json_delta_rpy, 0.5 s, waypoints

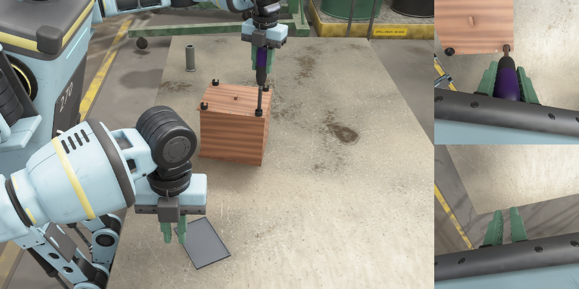R 401 -441 310, 0 0 -100, 100 0 0, 13. L 582 140 338, 1 0 -100, 88 -47 0, 30. Base. Camera 485 -937 881, -2 80 -60, 100 2 0

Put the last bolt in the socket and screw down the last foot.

{"right": {"position": {"x": 0.6, "y": 0.2, "z": 0.0}}, "left": {"position": {"x": 0.0, "y": 0.9, "z": -6.5}, "rotation": {"roll": 0.3, "pitch": 0.3, "yaw": 0.1}, "grip": 0.00}, "base": {"forward": 0.0, "left": -0.1, "turn_left": 0.0}}
